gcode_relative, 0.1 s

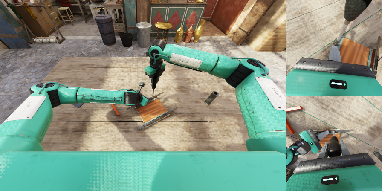R 585 -69 196, -1 -2 -100, 59 -81 1, 37. L 562 -32 50, 50 -51 -70, -71 -71 0, 0. Base. Head 0 52. Camera 130 0 642, 61 0 -79, 0 -100 0

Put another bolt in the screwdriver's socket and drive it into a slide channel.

T1 G91 G1 X-0.9 Y-0.4 Z-0.4 A0.0 B0.0 C0.0 S27.9
